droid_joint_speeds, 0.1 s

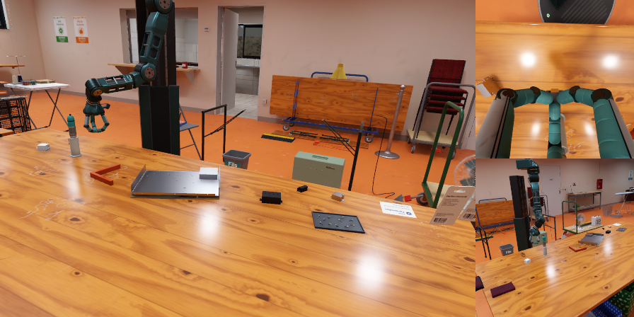R joints 67 10 73 -40 -88 -81, 147 -343 82, 1 0 -100, 96 29 0, 6, tips 0 -12 137, 11 6 137, -8 5 136. Torso joints 835. Base. Camera 1757 -196 494, -88 34 -34, 35 94 5

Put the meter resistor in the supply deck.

[-0.11, 0.32, -0.43, 0.32, -0.72, 1.19, 1.00, 0.000, 0.000, 0.000, 0.000, 0.000, 0.000, 0.000, 0.000, 0.000, 0.000, 0.000, 0.000, 0.00]
